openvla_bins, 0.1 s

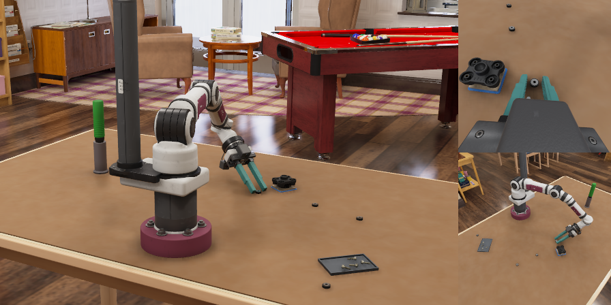R 83 102 2067, 43 76 -49, -84 15 -51, 28. Camera 701, 1 -96 -28

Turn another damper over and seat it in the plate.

128 128 128 128 128 128 87
